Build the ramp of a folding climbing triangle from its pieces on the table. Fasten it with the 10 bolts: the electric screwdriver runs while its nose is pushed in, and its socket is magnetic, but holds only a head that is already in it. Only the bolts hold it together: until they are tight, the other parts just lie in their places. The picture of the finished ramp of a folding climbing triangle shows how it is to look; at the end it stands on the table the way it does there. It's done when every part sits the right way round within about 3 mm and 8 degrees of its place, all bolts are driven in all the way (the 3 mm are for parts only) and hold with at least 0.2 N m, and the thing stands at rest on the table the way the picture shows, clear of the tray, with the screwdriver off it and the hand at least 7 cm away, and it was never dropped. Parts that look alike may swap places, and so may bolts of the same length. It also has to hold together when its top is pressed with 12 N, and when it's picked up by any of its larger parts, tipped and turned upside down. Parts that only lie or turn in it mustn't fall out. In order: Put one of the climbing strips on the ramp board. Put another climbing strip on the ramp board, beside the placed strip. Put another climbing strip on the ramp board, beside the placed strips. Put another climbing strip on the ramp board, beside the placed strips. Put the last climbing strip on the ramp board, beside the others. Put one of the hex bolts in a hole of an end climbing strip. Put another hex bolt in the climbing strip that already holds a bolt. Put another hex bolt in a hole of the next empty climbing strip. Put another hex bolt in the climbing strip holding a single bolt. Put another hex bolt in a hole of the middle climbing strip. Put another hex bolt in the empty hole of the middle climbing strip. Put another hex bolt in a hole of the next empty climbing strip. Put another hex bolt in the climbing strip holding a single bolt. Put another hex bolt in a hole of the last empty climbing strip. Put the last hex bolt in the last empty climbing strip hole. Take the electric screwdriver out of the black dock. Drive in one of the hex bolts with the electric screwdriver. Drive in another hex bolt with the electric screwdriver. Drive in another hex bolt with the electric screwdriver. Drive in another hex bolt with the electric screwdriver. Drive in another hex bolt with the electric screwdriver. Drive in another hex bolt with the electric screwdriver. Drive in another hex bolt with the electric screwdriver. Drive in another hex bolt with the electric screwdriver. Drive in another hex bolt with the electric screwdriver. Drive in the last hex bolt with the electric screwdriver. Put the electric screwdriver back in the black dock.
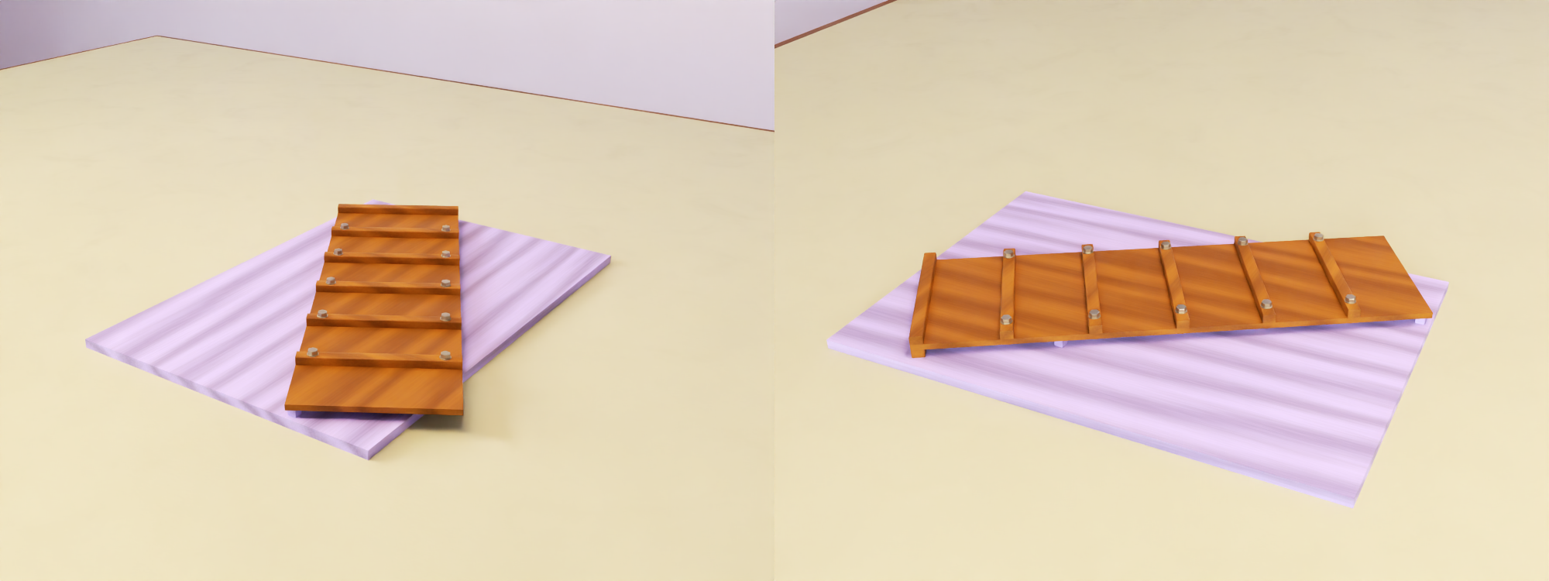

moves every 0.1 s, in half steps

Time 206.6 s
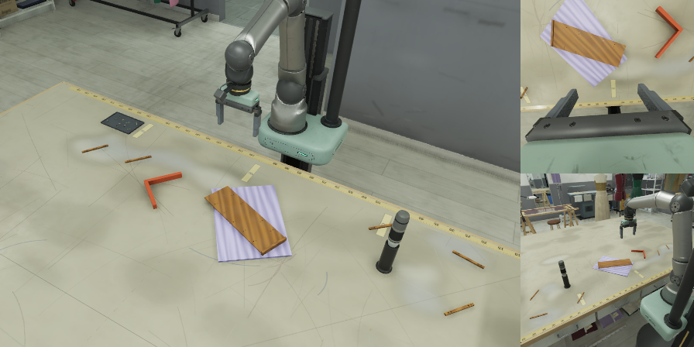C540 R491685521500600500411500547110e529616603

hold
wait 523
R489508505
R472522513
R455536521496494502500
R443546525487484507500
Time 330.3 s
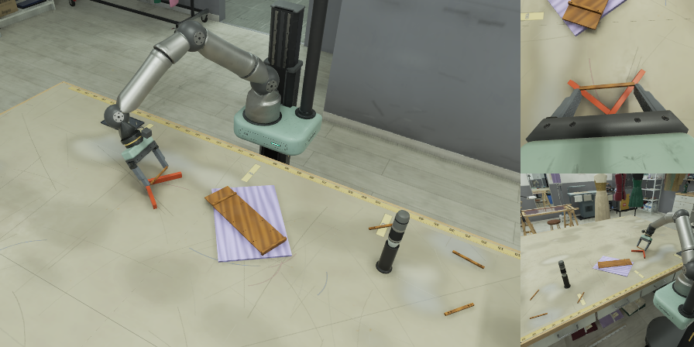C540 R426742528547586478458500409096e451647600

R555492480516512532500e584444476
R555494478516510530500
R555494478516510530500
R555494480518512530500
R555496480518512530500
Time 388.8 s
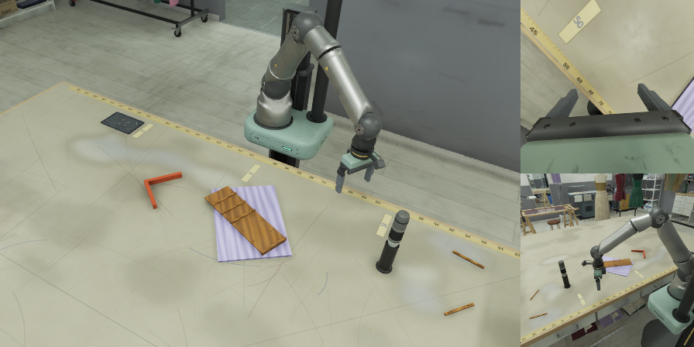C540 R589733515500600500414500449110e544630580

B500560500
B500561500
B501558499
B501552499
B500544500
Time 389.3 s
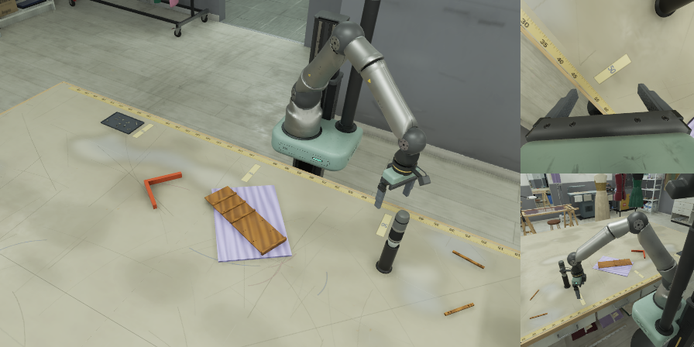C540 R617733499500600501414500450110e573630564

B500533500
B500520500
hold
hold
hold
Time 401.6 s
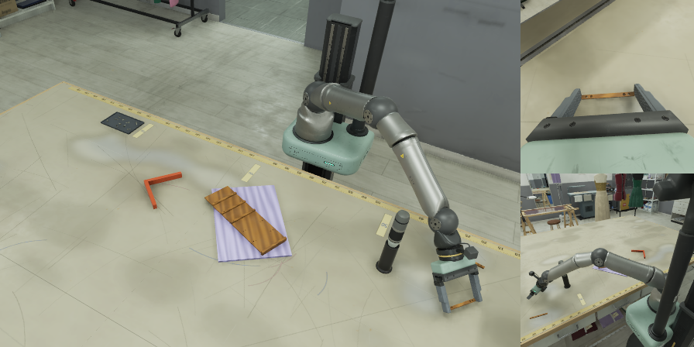C540 R648749418525571434406500465096e598670531

R476444564508510501500
R468456583510518503500
R463472592513524506500
R460486594516530504500
R457494591518532504500
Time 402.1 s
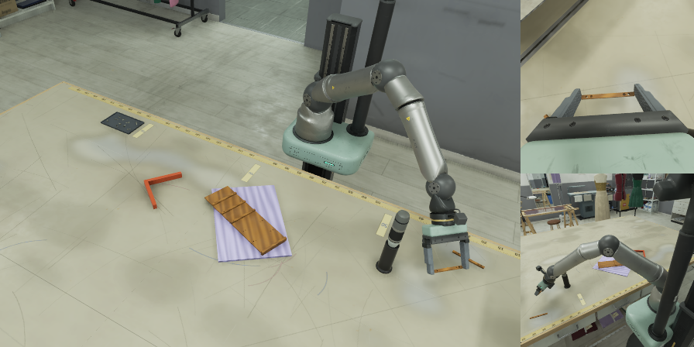C540 R640738440512577438402501482096e603648549

R461500592520532502500
R463500592520534502500
R460502594520534500500
R458504594520532500500
R451504591520532498500
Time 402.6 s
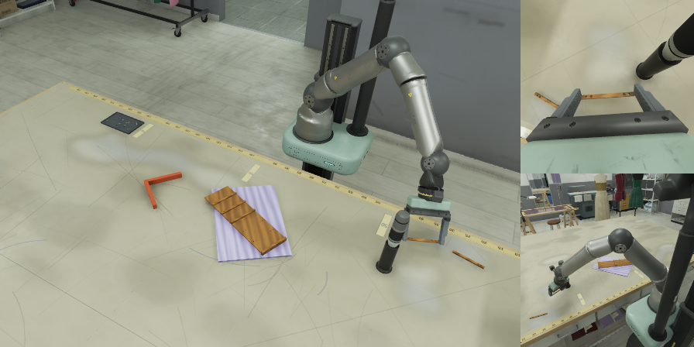C540 R629738465494587451401500513096e606637565

R447504588519534496500
R436504581519534496500
R427504574519532496500
R418502563519532494500
R411500552517534492500
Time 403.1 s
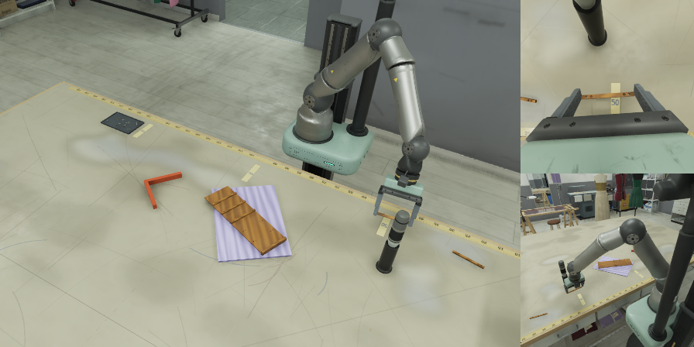C540 R610739486486594470409500542096e599628573

R405502539517534490500
R400504528517532490500
R399502520515532490500
R399500516515532490500
R400502512514532488500
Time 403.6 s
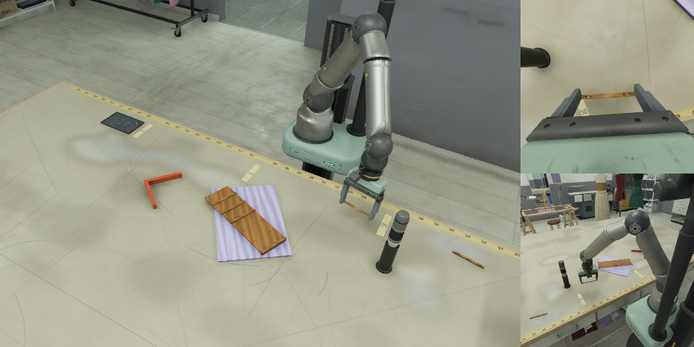C540 R583739494489599488427500569096e586624571

R400506508512532487500
R400506510512532487500
R400504512512532485500
R398502512510532485500
R400500512508532485500
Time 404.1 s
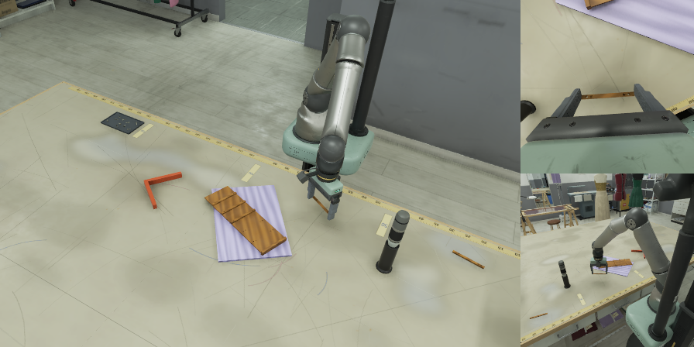C540 R555740497501600501452500587096e572625565

R402502510508532485500
R402502508506532483500
R402500512504532482500
R401496516504532482500
R401498516504532482500
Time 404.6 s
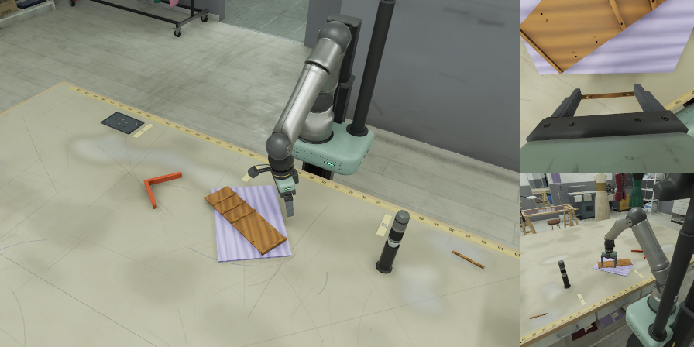C540 R528740500518598504481500598096e557629559

R402500512502532482500
R404500515500532482500
R403500517500532484500e440528483
R402500514498532484500
R402502512496532481500
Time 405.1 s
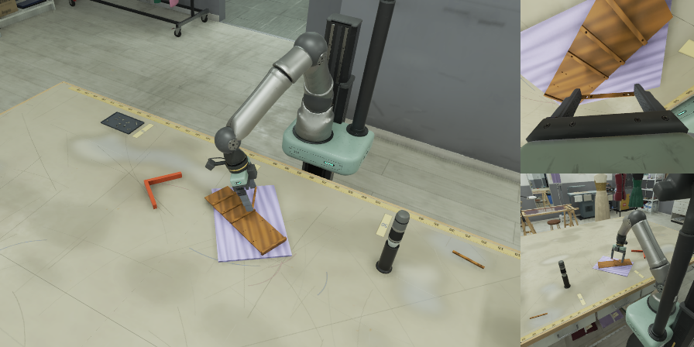C540 R501740504535594496511500599096e540636554

R400502512496532481500
R402502510496532483500
R404502511494532483500
R402500510492532483500
R402500512492532485500
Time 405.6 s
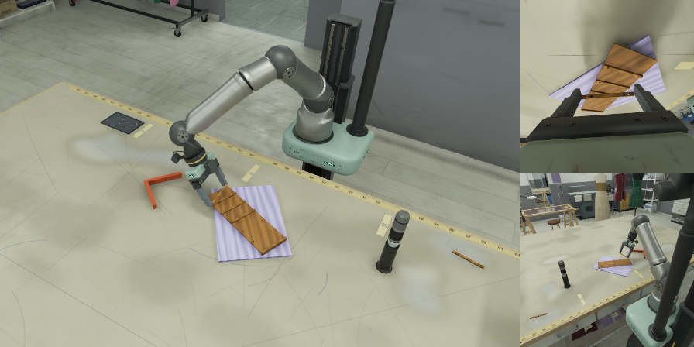C540 R474740507547586479541500591096e518647554

R404500515492532485500
R404500513490532485500
R402502510488532486500
R400504508487532488500
R398506510489530489500e432566528
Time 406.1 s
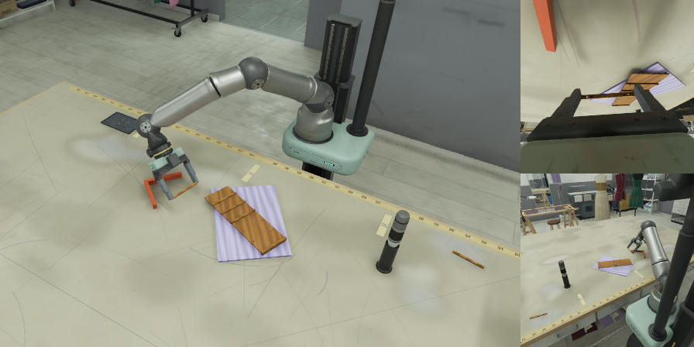C540 R446740510548576457567500575096e498661561

R396512510491524491500
R398520508491518493500
R415534506492512497500
R439546505496506500500
R469544502
